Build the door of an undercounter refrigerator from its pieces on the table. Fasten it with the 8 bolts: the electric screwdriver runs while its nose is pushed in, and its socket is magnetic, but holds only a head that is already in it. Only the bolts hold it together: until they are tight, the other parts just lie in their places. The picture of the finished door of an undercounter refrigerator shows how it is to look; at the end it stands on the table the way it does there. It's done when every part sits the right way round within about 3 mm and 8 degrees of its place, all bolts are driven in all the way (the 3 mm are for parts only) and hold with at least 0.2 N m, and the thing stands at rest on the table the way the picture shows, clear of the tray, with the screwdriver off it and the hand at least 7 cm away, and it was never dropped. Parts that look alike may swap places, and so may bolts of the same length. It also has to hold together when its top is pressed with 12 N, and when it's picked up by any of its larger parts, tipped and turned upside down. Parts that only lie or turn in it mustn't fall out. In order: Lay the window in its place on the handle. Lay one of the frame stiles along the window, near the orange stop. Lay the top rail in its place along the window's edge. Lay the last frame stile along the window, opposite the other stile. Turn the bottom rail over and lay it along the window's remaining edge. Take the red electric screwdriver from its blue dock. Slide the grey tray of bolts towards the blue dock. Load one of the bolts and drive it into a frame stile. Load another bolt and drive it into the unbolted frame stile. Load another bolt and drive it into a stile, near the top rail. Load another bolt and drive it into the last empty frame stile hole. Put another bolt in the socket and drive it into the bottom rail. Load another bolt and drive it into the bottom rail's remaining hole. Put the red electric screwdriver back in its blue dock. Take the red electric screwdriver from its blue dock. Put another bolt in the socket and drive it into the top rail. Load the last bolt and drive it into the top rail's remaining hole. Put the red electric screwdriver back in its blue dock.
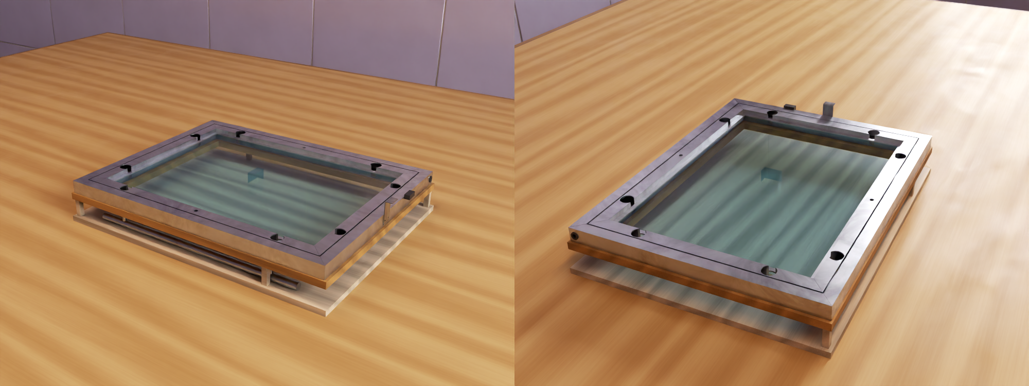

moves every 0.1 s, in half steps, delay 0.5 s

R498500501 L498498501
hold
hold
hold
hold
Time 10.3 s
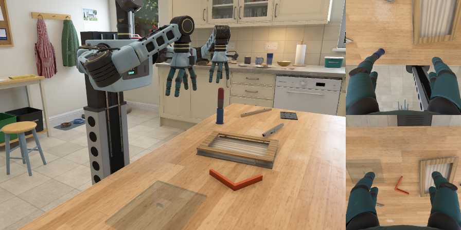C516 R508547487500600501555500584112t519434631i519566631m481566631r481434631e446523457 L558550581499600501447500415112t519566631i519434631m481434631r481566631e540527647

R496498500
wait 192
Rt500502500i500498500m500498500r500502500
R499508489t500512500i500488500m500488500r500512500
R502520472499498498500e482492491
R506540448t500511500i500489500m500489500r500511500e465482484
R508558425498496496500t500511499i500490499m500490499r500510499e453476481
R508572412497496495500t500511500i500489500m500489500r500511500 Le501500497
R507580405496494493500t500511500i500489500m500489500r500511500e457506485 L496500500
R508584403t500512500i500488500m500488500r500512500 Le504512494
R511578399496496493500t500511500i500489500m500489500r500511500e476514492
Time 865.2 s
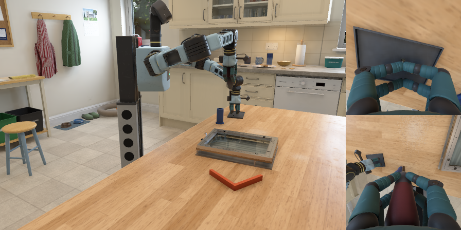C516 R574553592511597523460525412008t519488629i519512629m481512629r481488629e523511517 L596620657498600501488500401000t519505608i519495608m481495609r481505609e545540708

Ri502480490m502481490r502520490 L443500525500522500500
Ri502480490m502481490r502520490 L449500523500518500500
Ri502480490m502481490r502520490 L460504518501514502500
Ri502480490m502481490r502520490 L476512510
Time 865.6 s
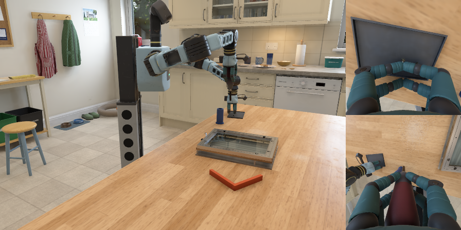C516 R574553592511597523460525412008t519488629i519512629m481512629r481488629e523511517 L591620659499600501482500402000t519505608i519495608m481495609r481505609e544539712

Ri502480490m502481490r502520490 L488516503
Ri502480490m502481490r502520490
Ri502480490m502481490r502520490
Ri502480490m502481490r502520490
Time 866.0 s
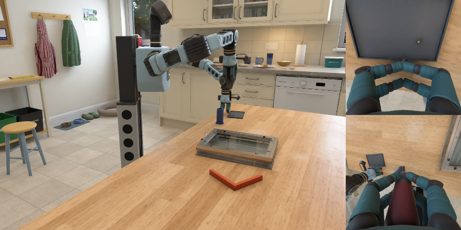C516 R573553592511597523460525412008t519488629i519512629m481512629r481488629e523511517 L582620664500600501470501405000t519505608i519495608m481495609r481505609e540537720

Ri502480490m502481490r502520490
Ri502480490m502481490r502520490
Ri502480490m502481490r502520490
Ri502480490m502481490r502520490
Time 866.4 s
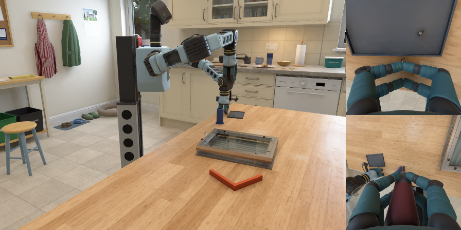C516 R574553592511597523460525412008t519488629i519512629m481512629r481488629e523511517 L580623664499600501468501405000t519505608i519495608m481495609r481505609e539538721

Ri502480490m502481490r502520490
Ri502480490m502481490r502520490
Ri502480490m502481490r502520490
Ri502480490m502481490r502520490
Ri502480490m502481490r502520490
Ri502480490m502481490r502520490
Ri502480490m502481490r502520490
Ri502480490m502481490r502520490
Ri502480490m502481490r502520490
Ri502480490m502481490r502520490
Ri502480490m502481490r502520490
Ri502480490m502481490r502520490
Ri502480490m502481490r502520490
Ri502480490m502481490r502520490
Ri502480490m502481490r502520490
Ri502480490m502481490r502520490
Ri502480490m502481490r502520490
Ri502480490m502481490r502520490
Ri502480490m502481490r502520490
Ri502480490m502481490r502520490
Ri502480490m502481490r502520490
Ri502480490m502481490r502520490
Ri502480490m502481490r502520490
Ri502480490m502481490r502520490 L500500500499502498500t500495497
Ri502480490m502481490r502520490 L502500499i500508494
Ri502480490m502481490r502520490 L504500498m500509494r500491494
Ri502480490m502481490r502520490 L504500498
Ri502480490m502481490r502520490 L504500498
Ri502480490m502481490r502520490 L504498498
Ri502480490m502481490r502520490 L504498498
Ri502480490m502481490r502520490 L504498498
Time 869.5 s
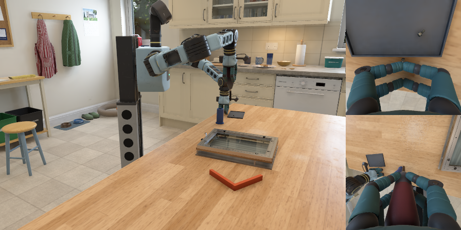C516 R573553592511597523460525412008t519488629i519512629m481512629r481488629e523511517 L580623664500600501467501406000t519504608i519495608m481495609r481505609e539538721

Ri502480490m502481490r502520490
Ri502480490m502481490r502520490 L502498499
Ri502480490m502481490r502520490
Ri502480490m502481490r502520490
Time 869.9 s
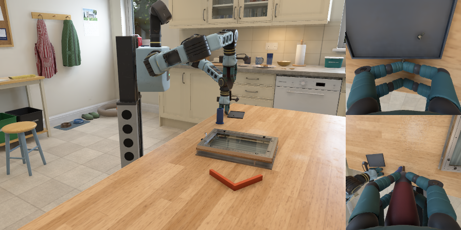C516 R573553592511597523460525412008t519488629i519512629m481512629r481488629e523511517 L581623664500600501467501406000t519504608i519495609m481495609r481505609e540538720

Ri502480490m502481490r502520490
Ri502480490m502481490r502520490
Ri502480490m502481490r502520490 Lt500494495i500509492m500510492r500490492
Ri502480490m502481490r502520490 Lt500492492i500514487m500514487r500486487
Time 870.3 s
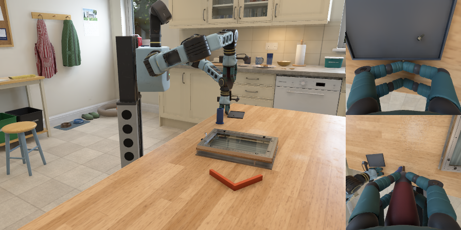C516 R573553592511597523460525412008t519488629i519512629m481512629r481488629e523511518 L582623664500600501467501406000t519504609i519495609m481495609r481505609e540538720

Ri502480490m502481490r502520490 L499498498t500491492m500515487r500485487
Ri502480490m502481490r502520490
Ri502480490m502481490r502520490 L497496499i500515487m500515487r500485487
Ri502480490m502481490r502520490 L494490501
Ri502480490m502481490r502520490 L493486504
Ri502480490m502481490r502520490 L493482504
